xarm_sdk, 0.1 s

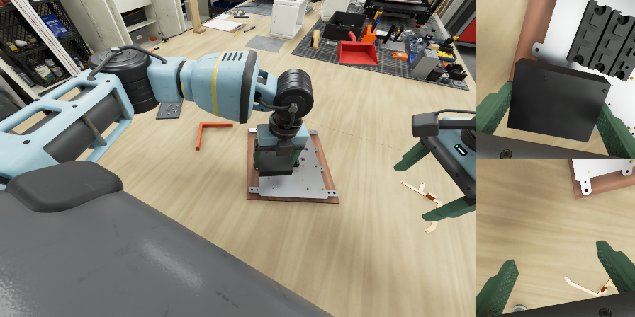R 489 -180 200, 0 0 -100, 91 42 0, 91. L 509 87 93, 0 1 -100, 53 -85 -1, 90. Base. Head 28 52. Camera 198 35 490, 54 29 -79, 47 -88 0
right.set_servo_cartesian([489.5, -180.2, 200.5, 180.0, 0.3, 114.8])
right.set_gripper_position(700)
left.set_servo_cartesian([508.7, 86.7, 93.0, -179.5, 0.0, 31.7])
left.set_gripper_position(693)
base.move(0.0, 0.0, 0.0)
head.move(28.0, 52.1)

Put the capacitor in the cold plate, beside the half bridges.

right.set_servo_cartesian([489.1, -180.0, 200.2, 180.0, 0.2, 114.8])
left.set_servo_cartesian([514.5, 50.2, 80.0, -180.0, 0.0, 26.7])
left.set_gripper_position(622)
base.move(0.1, 0.0, 0.0)
head.move(27.9, 52.1)
